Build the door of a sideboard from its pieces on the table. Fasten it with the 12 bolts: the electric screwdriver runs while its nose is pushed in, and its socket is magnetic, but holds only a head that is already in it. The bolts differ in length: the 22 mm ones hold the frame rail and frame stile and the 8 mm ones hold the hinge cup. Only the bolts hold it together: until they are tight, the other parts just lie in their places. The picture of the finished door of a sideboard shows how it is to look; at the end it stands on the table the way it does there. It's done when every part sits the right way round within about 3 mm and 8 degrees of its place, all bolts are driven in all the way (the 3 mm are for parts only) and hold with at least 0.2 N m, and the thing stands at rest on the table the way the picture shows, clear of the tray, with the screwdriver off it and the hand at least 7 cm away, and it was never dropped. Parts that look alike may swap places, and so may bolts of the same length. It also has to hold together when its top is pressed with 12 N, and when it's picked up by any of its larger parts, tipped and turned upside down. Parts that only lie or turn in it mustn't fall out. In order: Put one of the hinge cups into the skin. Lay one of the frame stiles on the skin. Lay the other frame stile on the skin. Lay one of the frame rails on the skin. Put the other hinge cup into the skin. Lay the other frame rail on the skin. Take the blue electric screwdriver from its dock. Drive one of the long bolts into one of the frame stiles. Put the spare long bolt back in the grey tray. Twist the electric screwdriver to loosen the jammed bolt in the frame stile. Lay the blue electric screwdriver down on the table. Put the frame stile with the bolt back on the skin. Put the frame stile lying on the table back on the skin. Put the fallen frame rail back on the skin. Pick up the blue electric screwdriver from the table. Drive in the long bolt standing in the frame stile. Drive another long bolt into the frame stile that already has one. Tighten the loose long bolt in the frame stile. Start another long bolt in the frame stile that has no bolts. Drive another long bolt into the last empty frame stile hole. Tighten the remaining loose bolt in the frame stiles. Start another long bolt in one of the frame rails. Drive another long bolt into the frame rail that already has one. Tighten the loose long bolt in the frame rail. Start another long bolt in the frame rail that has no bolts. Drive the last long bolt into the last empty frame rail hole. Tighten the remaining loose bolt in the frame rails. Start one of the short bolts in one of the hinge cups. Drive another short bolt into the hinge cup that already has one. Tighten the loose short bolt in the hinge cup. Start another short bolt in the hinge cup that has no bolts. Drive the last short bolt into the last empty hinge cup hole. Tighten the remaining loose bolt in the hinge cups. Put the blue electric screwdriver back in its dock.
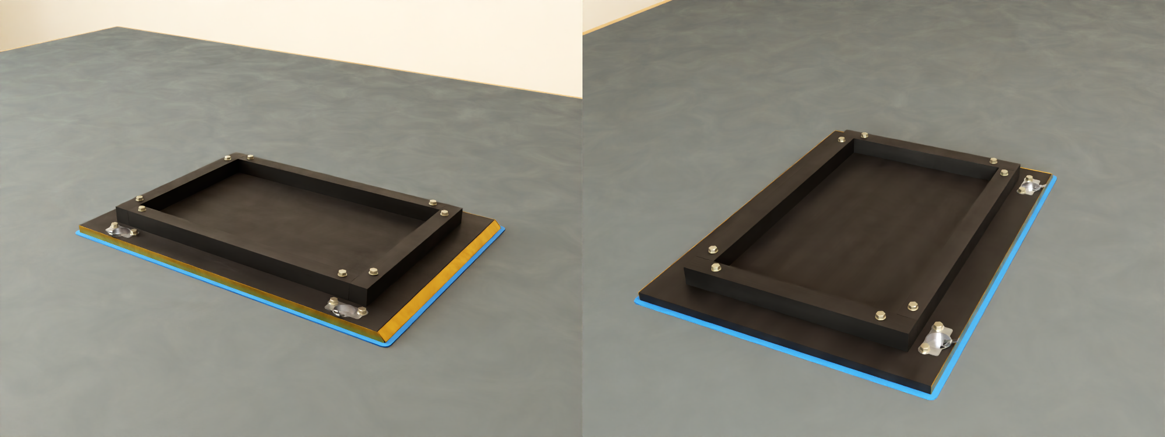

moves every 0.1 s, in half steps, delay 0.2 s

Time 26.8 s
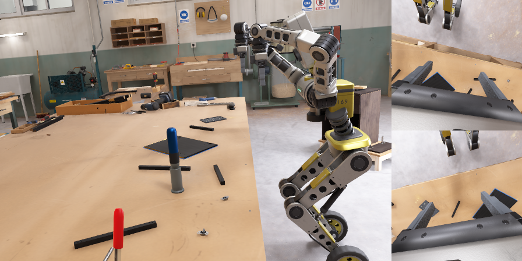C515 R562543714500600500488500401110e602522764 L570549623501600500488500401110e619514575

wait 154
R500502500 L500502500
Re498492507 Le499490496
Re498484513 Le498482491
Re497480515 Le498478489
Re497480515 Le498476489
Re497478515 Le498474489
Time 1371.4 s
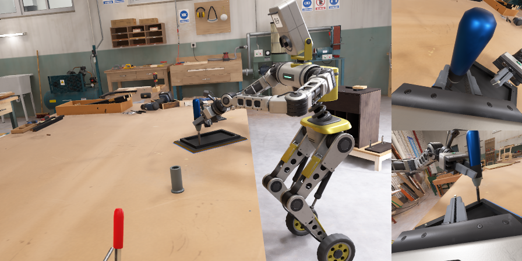C515 R513600673513500401401500487002e561593772 L496592649430553548556500583035e595566584

hold
hold
hold
hold
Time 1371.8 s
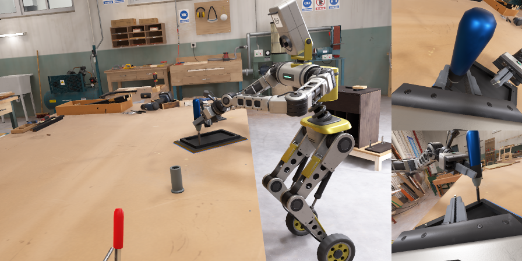C515 R513600673513500401401500487002e561593772 L496592649430553548556500583035e595566584

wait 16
L500510500
L502508499
L502502499
L500494500
L500492500
L500490500
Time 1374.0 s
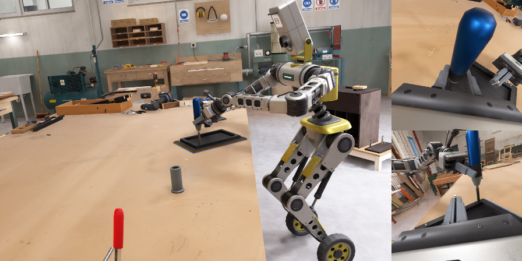C515 R512600673513500401401500487002e561593772 L496591649430553548556500583035e595566584

hold
L502488499
hold
hold
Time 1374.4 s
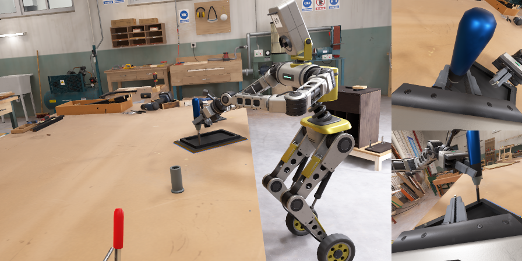C515 R512600673513500401401500487002e561593772 L495591649430554548556500583035e595566584

hold
hold
hold
hold
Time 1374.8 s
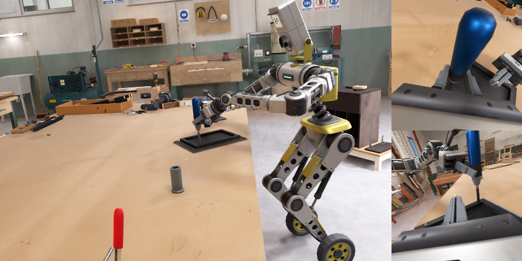C515 R512600673513500401401500487002e561593772 L495591649430554548556500583035e595566584

hold
hold
hold
hold
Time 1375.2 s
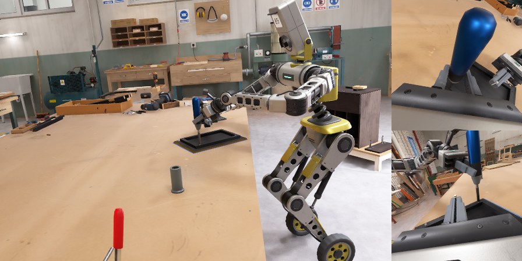C515 R512600673513500401401500487002e561593772 L495590648431554547556500583035e595565584

hold
hold
hold
hold
L501498502
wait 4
